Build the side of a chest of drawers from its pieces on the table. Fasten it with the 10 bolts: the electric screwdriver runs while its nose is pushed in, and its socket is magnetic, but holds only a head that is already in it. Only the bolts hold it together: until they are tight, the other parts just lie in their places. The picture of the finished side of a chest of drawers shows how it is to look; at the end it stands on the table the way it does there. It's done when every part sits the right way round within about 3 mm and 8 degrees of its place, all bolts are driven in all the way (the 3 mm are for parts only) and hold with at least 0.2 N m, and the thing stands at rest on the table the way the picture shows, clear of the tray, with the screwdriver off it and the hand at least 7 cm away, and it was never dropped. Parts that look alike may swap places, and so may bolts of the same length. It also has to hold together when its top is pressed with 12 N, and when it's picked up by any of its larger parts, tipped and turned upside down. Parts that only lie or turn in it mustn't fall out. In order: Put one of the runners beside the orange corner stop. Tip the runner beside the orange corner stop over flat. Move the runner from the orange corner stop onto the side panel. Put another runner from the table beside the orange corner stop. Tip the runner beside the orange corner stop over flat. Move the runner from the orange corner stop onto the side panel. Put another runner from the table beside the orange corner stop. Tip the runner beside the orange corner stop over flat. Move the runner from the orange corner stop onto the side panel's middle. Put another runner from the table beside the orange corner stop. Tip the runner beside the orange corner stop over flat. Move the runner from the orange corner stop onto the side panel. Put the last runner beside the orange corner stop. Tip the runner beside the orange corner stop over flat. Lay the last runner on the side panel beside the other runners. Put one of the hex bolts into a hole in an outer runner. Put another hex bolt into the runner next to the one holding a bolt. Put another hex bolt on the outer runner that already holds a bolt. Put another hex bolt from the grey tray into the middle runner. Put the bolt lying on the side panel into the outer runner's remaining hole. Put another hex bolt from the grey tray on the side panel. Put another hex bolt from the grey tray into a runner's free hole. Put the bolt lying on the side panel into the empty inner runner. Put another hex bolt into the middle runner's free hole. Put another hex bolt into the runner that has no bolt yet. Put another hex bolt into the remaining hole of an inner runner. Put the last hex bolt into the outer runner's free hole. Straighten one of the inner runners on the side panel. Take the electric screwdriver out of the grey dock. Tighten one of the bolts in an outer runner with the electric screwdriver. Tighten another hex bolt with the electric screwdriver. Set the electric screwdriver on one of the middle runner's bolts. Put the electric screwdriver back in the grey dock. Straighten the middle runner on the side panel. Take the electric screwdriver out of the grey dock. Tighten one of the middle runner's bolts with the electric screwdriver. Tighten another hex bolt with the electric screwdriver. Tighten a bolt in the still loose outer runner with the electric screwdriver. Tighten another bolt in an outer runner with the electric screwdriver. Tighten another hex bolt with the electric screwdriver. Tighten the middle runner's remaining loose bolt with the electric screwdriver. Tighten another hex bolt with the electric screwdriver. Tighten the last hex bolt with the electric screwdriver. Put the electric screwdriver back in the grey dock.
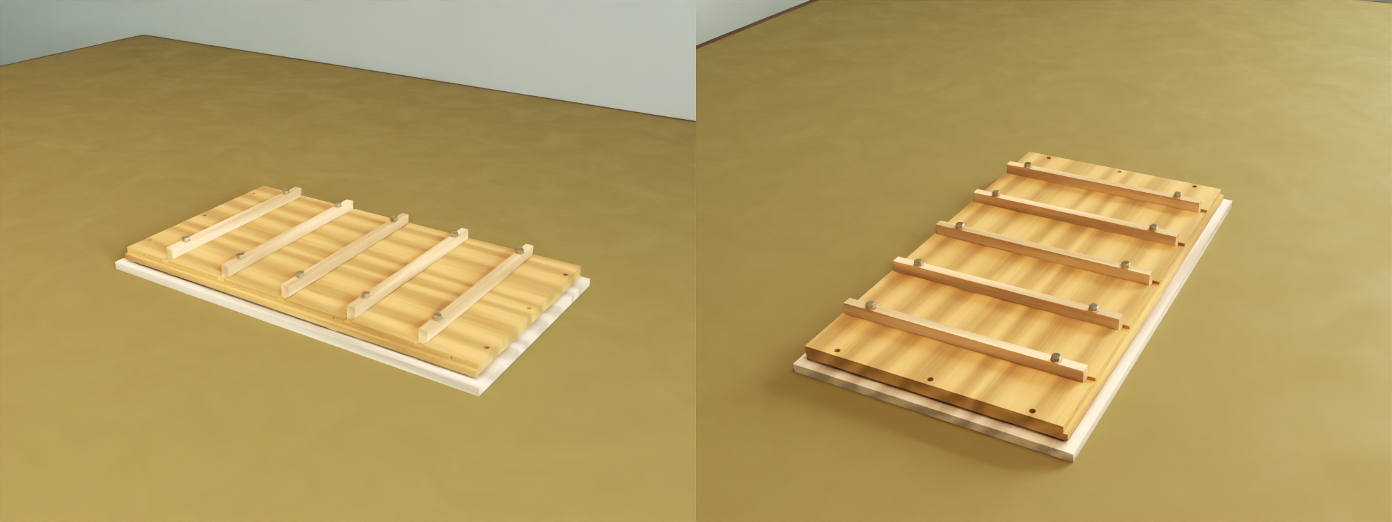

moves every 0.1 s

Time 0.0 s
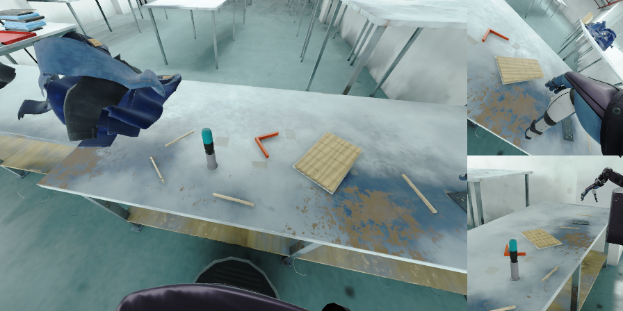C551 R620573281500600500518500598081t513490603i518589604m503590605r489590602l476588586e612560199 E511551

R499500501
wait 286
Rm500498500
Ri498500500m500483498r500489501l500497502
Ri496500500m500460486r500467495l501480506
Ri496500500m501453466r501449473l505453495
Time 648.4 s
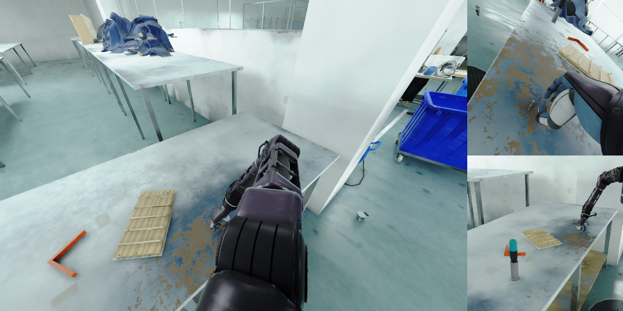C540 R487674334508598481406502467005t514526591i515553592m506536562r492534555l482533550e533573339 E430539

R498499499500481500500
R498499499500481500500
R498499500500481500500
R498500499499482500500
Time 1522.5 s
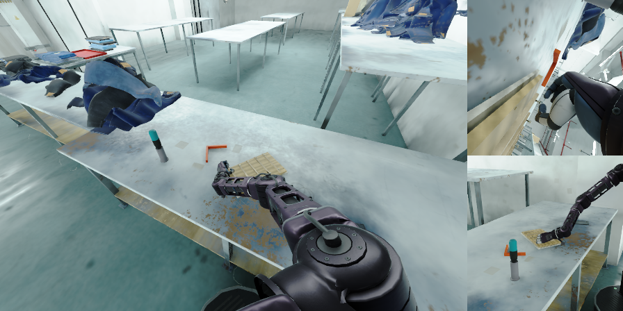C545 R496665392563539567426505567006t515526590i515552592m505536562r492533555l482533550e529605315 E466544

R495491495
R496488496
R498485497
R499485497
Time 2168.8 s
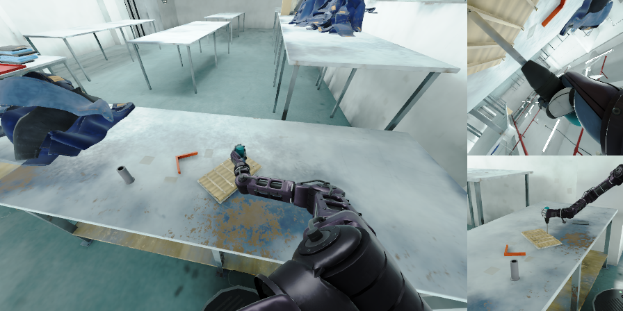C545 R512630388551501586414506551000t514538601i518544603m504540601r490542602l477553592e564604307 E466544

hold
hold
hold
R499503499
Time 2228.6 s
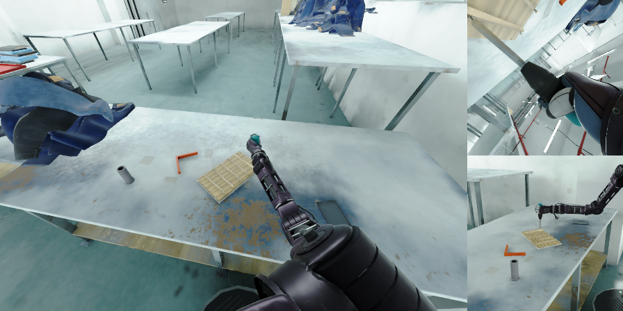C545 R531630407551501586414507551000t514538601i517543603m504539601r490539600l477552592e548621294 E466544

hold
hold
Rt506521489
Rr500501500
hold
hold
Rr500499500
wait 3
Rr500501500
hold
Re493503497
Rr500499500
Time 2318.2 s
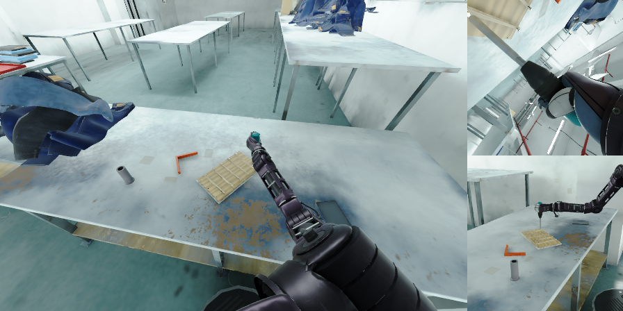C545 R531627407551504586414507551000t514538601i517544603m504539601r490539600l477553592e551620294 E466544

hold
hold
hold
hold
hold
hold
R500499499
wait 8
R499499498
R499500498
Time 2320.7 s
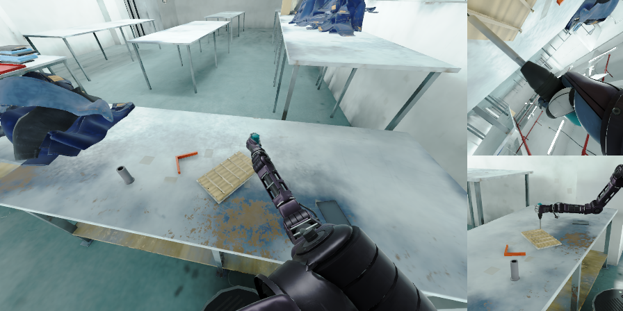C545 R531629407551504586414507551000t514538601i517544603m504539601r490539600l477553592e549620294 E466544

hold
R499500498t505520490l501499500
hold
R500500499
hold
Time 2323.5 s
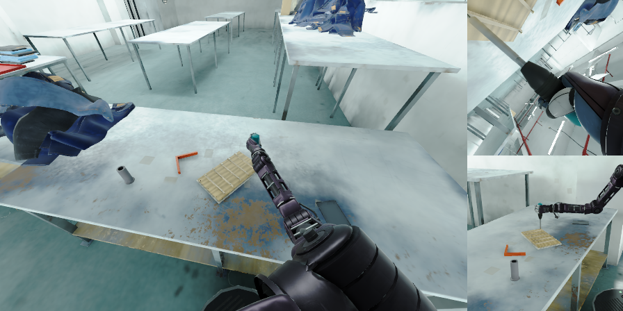C545 R531630407551505586414507551000t514538601i517544603m504539601r490539600l477553592e550620294 E466544

hold
hold
hold
Rr500499499
hold
hold
hold
hold
hold
hold
hold
hold
Ri499481489
hold
hold
hold
hold
Rt505520490
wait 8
Rl501499500
hold
hold
hold
hold
hold
hold
hold
R499501499
hold
R500501499
R500501500
hold
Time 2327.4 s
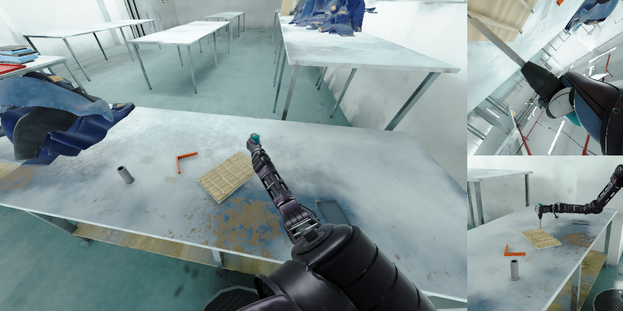C545 R531630407551505586414507550000t514538601i517544603m504539601r490539600l477553592e549620295 E466544

R499502499
hold
hold
hold
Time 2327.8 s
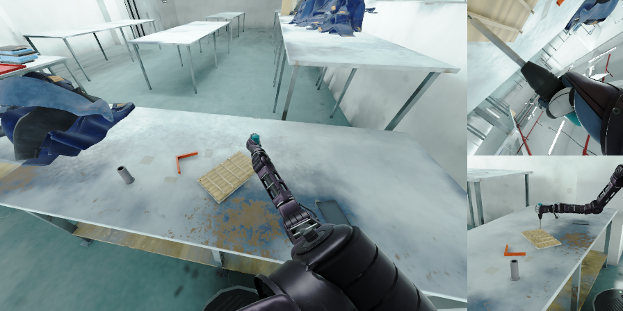C545 R531630407551505586414507550000t514538601i517544603m504539601r490539600l477553592e549620295 E466544

hold
Rt506520490
hold
hold
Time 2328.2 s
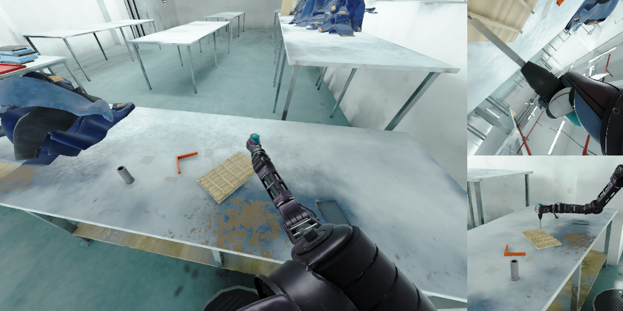C545 R531630407551505586414507550000t514538601i517544603m504539601r490539600l477553592e549620295 E466544

R499502500
Rl501498499
hold
Rl501499500
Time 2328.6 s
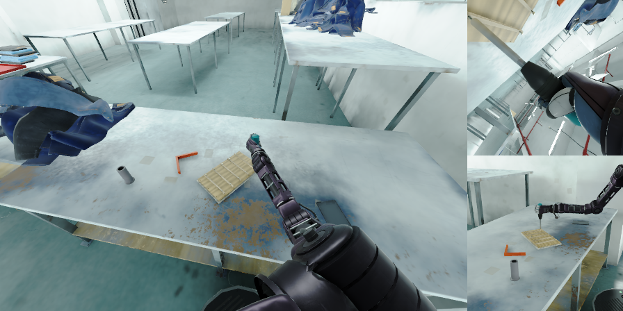C545 R531630407551505586414507550000t514538601i517544603m504539601r490539600l477552591e549620295 E466544

Rl501500500
hold
R500500499
R500497500
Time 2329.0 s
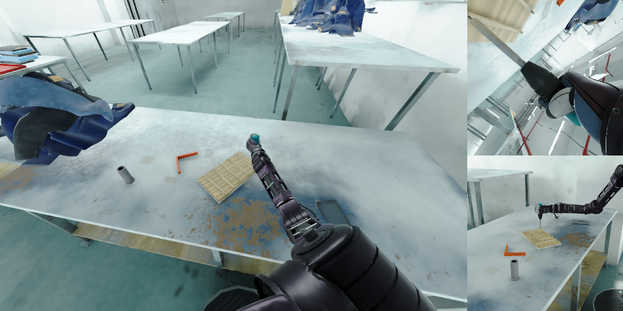C545 R531630407551505586414507550000t514538601i517544603m504539601r490539600l477553591e549620295 E466544

R500496500l501500500
hold
hold
hold
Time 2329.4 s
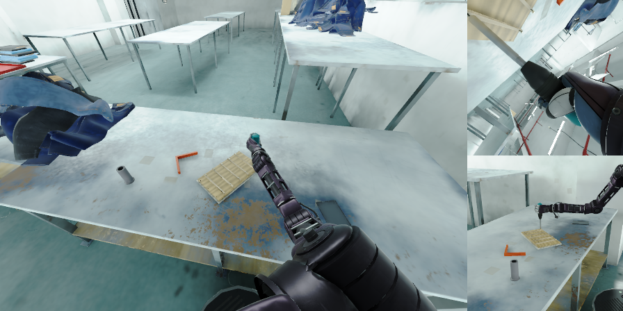C545 R531629407551505586414507551000t514538601i517544603m504539601r490539600l477553591e550620294 E466544

hold
hold
hold
hold
hold
hold
hold
hold
hold
hold
Rl500499500
hold
hold
hold
hold
hold
hold
hold
hold
hold
hold
hold
hold
Rt505520490
hold
hold
hold
hold
Rl501499500
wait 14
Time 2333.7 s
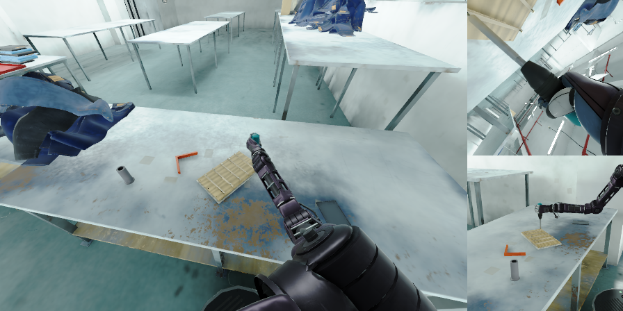C545 R531629407551505586414507551000t514538601i517544603m504539601r490539600l477553592e550620294 E466544

Rl500499500
hold
hold
hold
Rl501499500
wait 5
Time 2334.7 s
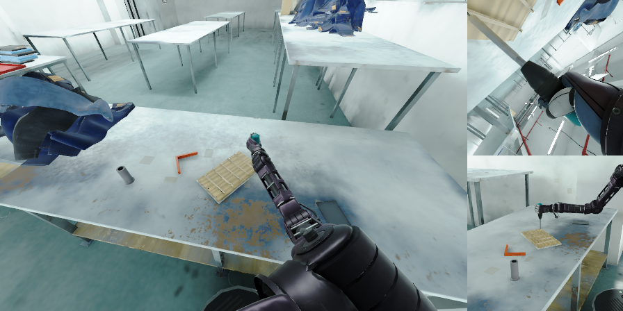C545 R531629407551505586414507551000t514538601i517544603m504539601r490539600l477553592e550620294 E466544

hold
Rr500501501
hold
Rt504520490
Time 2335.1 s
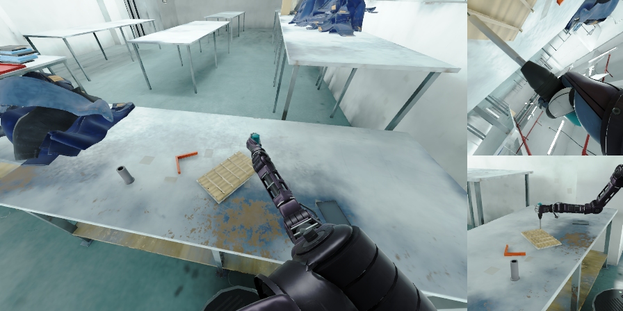C545 R531629407551505586414507551000t514538601i517544603m504539601r490540601l477553592e550620294 E466544

hold
Rr500499499
Rt505520490
hold
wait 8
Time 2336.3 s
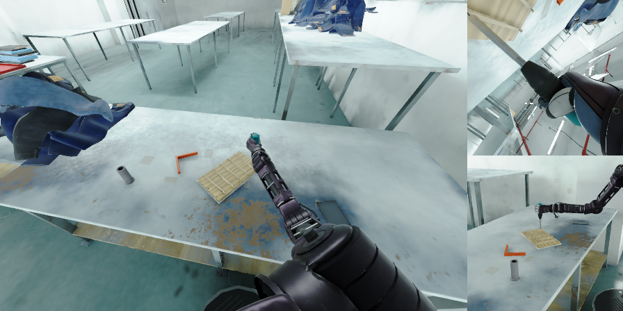C545 R531629407551505586414507551000t514538601i517544603m504539601r490539600l477553592e550620294 E466544

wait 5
Ri499481490
hold
Rl500499500
hold
Ri499480489
Rl501498500
hold
hold
hold
Rr500501501
hold
hold
Rr500499500
hold
hold
Rr500502500
hold
Rr500501500
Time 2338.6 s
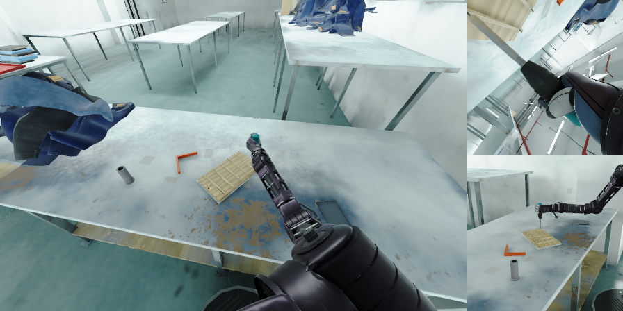C545 R531629407551505586414507550000t514538601i517544604m504539601r490540601l477553592e550620294 E466544

Rt503519491r500498499l498498500
hold
hold
Rr501499500l500497499
hold
Rr500499500l502498500
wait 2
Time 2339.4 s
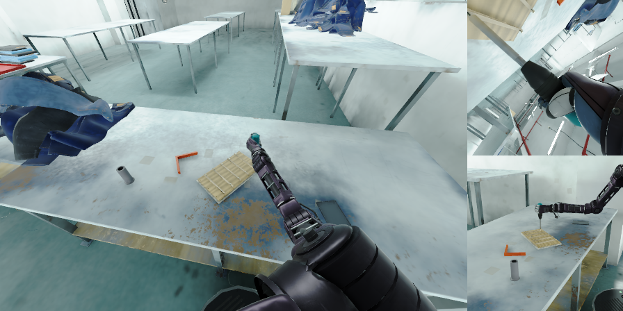C545 R531629407551504586414507550000t514538601i517544603m504539601r490538601l476551592e550620294 E466544

Rr500501500
Rr500502501
Rr500501501
Rr500498499l500498499
Rr500498499
Rr500501500
Rl501499500
Rl501500500
Rr500498499l500499500
Rl499500500
hold
Rr500501501l501499500
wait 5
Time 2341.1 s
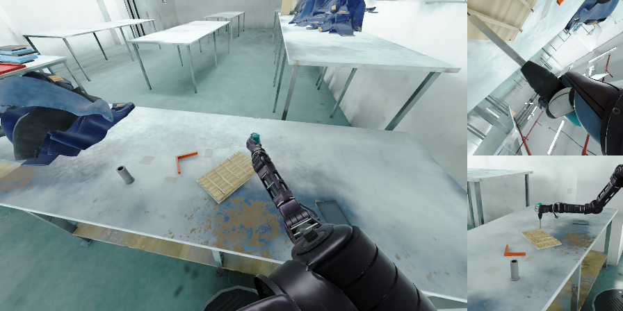C545 R531629407551504586414507551000t514538601i517544603m504539601r490540601l477552592e550620294 E466544

hold
hold
hold
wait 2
R499498498
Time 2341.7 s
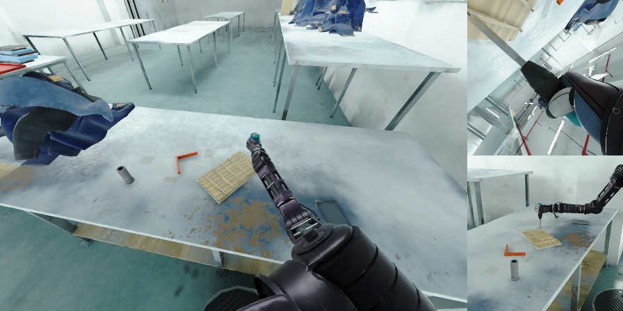C545 R531629407551504586414507551000t514538601i517544603m504539601r490540601l477552592e550620294 E466544

hold
R500497499
hold
hold
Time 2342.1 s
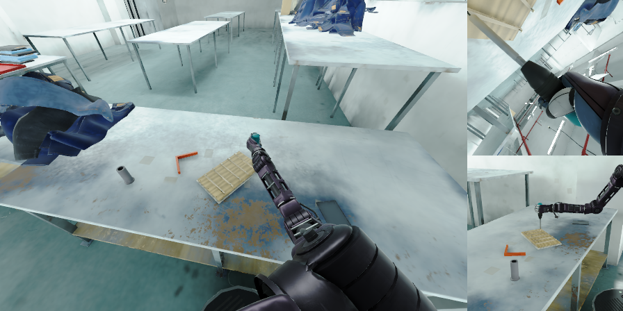C545 R531629407551504586414507551000t514538601i517544603m504539601r490540601l477552592e550620294 E466544

hold
hold
hold
hold
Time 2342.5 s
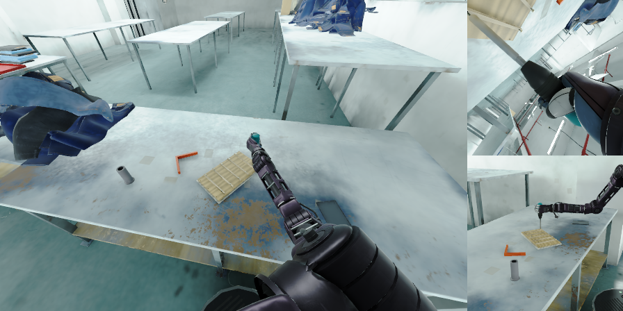C545 R531629407551504586414507551000t514538601i517544603m504539601r490540601l477552592e550620294 E466544

hold
hold
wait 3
Rl501499500
hold
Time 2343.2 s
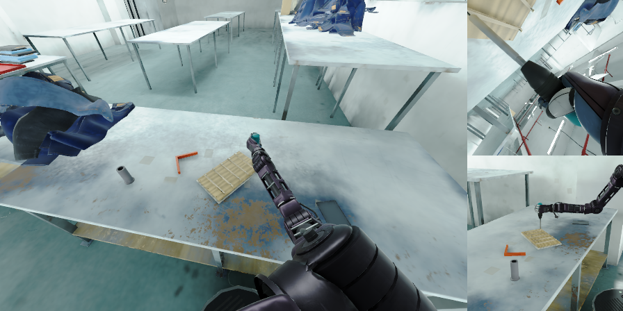C545 R531629407551504586414507551000t514538601i517544603m504539601r490540601l477552592e550620294 E466544

hold
hold
hold
hold
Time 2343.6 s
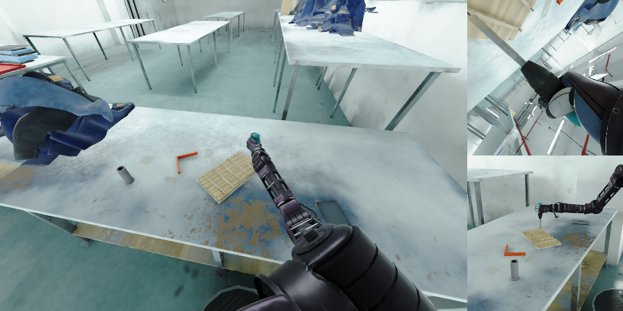C545 R531629407551504586414507551000t514538601i517544603m504539601r490540601l477552592e550620294 E466544

hold
hold
hold
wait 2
Rl500499500
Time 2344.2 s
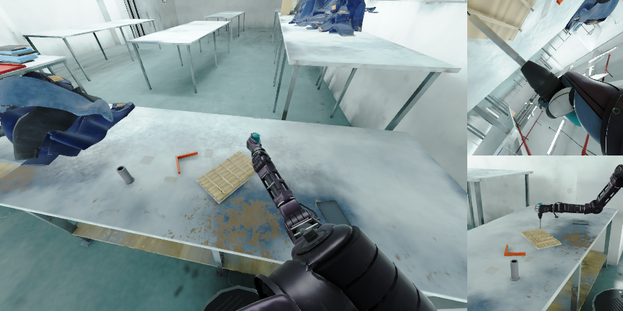C545 R531629407551504586414507551000t514538601i517544603m504539601r490540601l477552592e550620294 E466544

hold
hold
hold
Rl501498500
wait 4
Rt504519491
hold
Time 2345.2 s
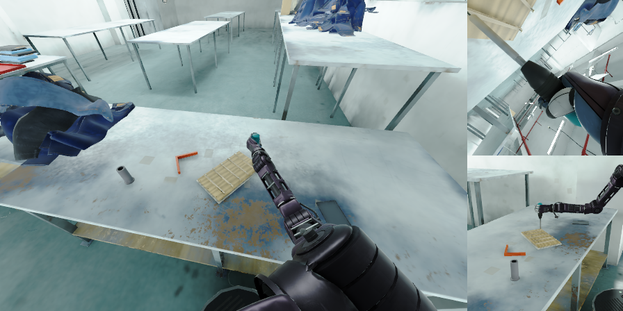C545 R531629407551504586414507551000t514538601i517544603m504539601r490540601l477552592e550620294 E466544

hold
hold
hold
hold
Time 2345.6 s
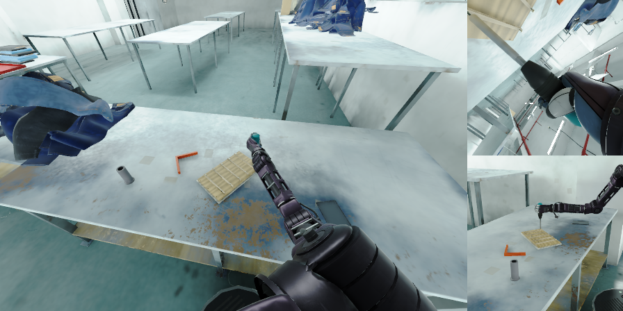C545 R531629407551504586414507551000t514538601i517544603m504539601r490540601l477552592e550620294 E466544

hold
hold
hold
hold
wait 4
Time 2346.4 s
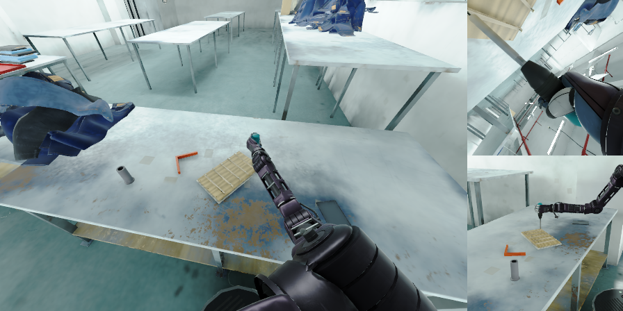C545 R531629407551504586414507551000t514538601i517544603m504539601r490540601l477552592e550620294 E466544

hold
hold
hold
hold
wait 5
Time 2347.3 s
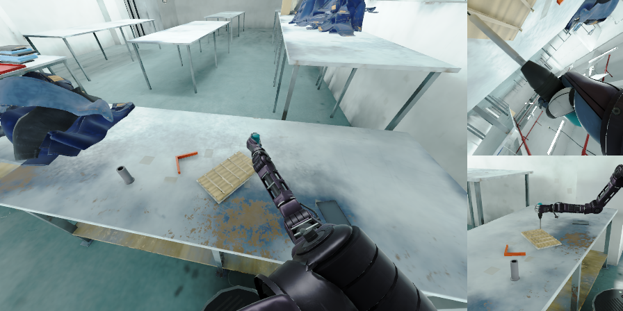C545 R531629407551504586414507551000t514538601i517544603m504539601r490540601l477552592e550620294 E466544

hold
hold
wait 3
R500499499
hold
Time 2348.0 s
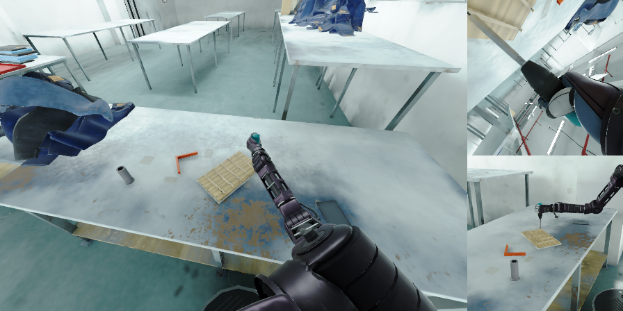C545 R531629407551504586414507551000t514538601i517544603m504539601r490540601l477552592e550620294 E466544

hold
R500498499
hold
hold
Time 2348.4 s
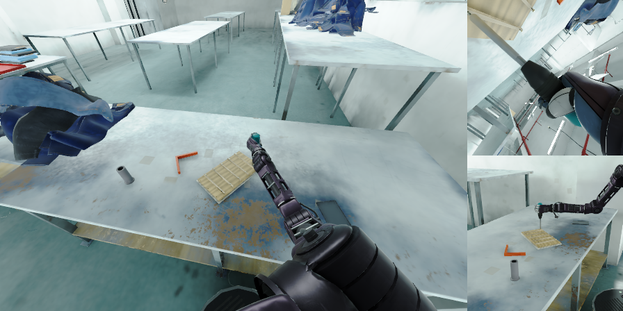C545 R531629407551504586414507551000t514538601i517544604m504539601r490540601l477552592e550620294 E466544

hold
hold
hold
hold
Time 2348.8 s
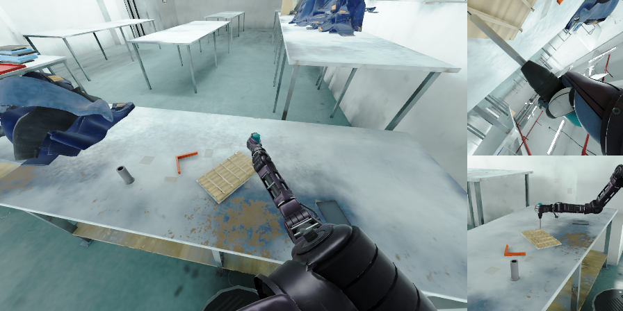C545 R531629407551504586414507551000t514538601i517544604m504539601r490540601l477552592e550620294 E466544

hold
hold
Rl500498499
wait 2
Rl501500500
hold
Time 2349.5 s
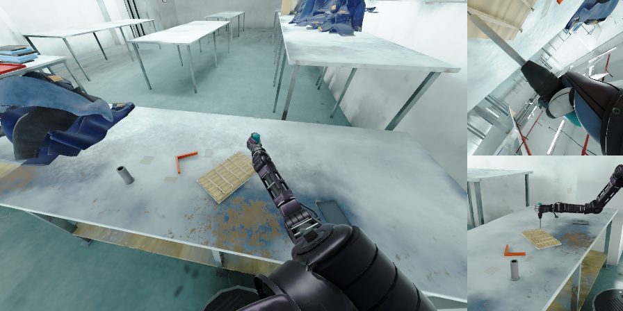C545 R531629407551504586414507551000t514538601i517544604m504539601r490540601l477551591e550620294 E466544

hold
hold
hold
hold
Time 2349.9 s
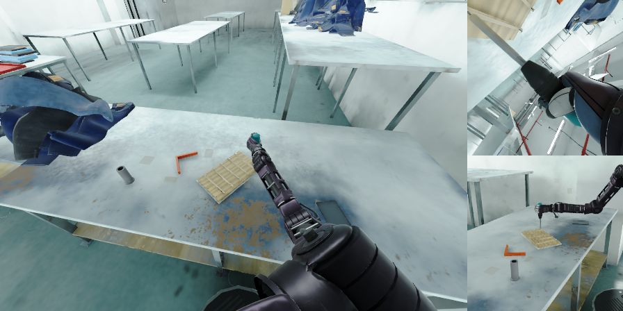C545 R531629407551504586414507551000t514538601i517544604m504539601r490540601l477551591e550620294 E466544

hold
hold
hold
hold
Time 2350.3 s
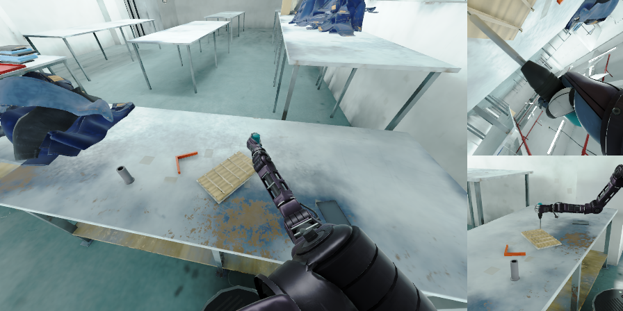C545 R531629407551504586414507551000t514538601i517544604m504539601r490540601l477551591e550620294 E466544

Rl499500500
hold
hold
Rl501499500
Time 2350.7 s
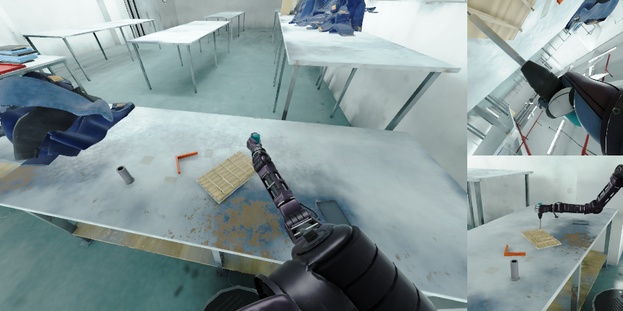C545 R531629407551504586414507551000t514538601i517544604m504539601r490540601l476552591e550620294 E466544

hold
hold
hold
hold
hold
hold
hold
hold
hold
hold
Rr500499499
hold
hold
hold
hold
hold
hold
hold
hold
hold
hold
hold
hold
hold
hold
hold
Rr500501501
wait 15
Rt503519491
hold
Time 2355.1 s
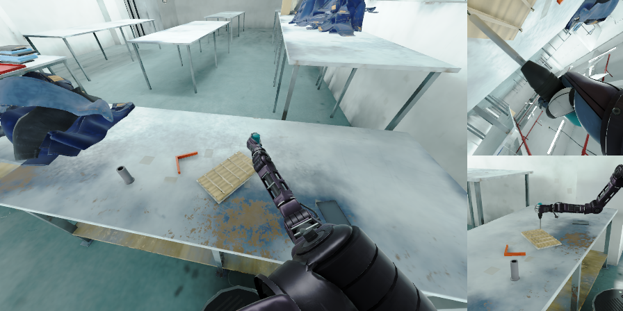C545 R531629407551504586414507551000t514538601i517544604m504539601r490540601l477552592e550620294 E466544

hold
hold
hold
hold
hold
hold
hold
hold
hold
hold
hold
Rr500499499
hold
Rt504519491
hold
hold
hold
hold
hold
hold
hold
hold
hold
hold
Ri499480488
hold
hold
hold
Rr500501501
hold
Ri499481489
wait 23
Rr500499499
Rt504520490
hold
hold
hold
hold
hold
hold
hold
hold
hold
hold
hold
R500499498
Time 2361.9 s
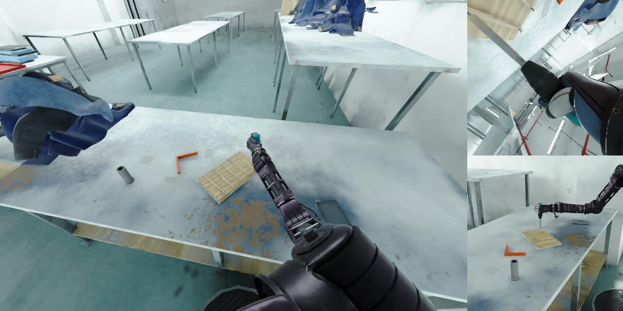C545 R531629407551504586414507551000t514538601i517543603m504539601r490539601l477552592e550620294 E466544

R500500498
R499500499
R499500499
R499500499
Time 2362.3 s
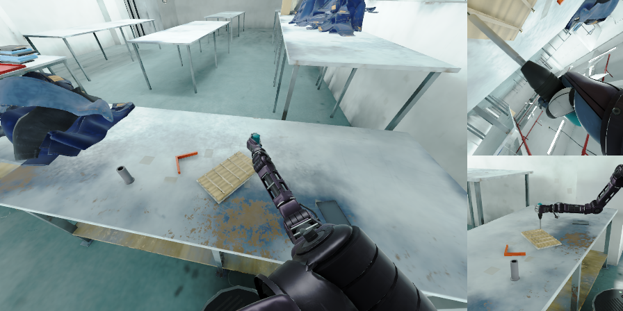C545 R531630407551504586414507551000t514538601i517543603m504539601r490539601l477552592e549620294 E466544

R500501499
hold
hold
Rt505520490r500501501
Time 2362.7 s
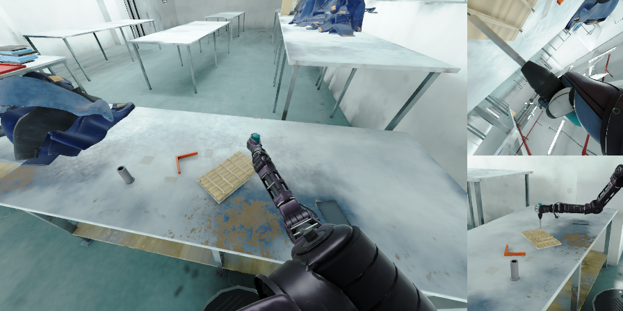C545 R531630407551505586414507551000t513538601i517543603m504539601r490539601l477552592e550620295 E466544

hold
R499500499
hold
hold
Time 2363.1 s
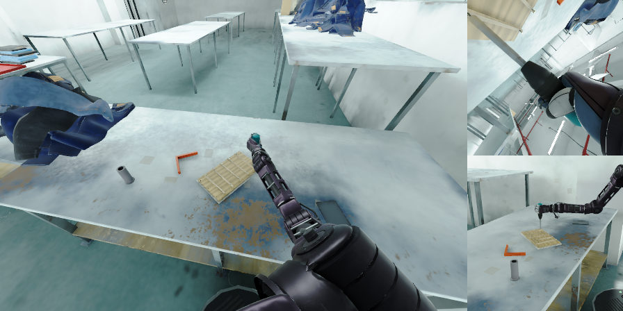C545 R531630407551505586414507551000t514538601i517543603m504539601r490540602l477552592e550620295 E466544

hold
hold
hold
hold
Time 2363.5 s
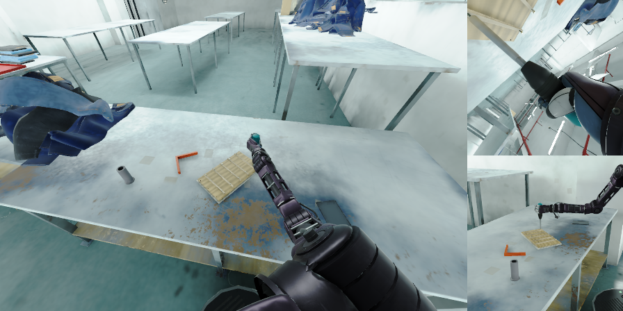C545 R531630407551505586414507551000t514538601i517543603m504539601r490540602l477552592e550620295 E466544

hold
hold
hold
hold
hold
hold
hold
hold
hold
hold
hold
hold
hold
Rr500499499
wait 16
Rt506520490
hold
Rr500501501
Rt505520490
hold
hold
hold
hold
